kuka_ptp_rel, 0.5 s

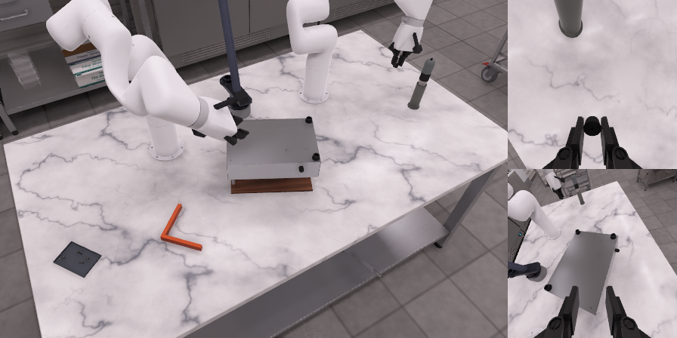R joints 49 -32 -46 131 26 74 -78, 407 -209 335, -9 72 -68, 96 -11 -24, 36. L joints 12 -37 -88 134 -31 63 -72, 149 688 113, 9 -23 -97, -33 -92 19, 22. Camera 1110 -552 1049, -58 33 -75, 49 87 0

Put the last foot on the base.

R: PTP_REL {A1 14.14, A2 13.93, A3 -6.66, A4 -4.50, A5 21.64, A6 2.19, A7 -2.19}
L: PTP_REL {A1 -14.18, A2 -6.48, A3 17.69, A4 4.21, A5 11.85, A6 15.40, A7 2.23}
L: GRIP(0.4)
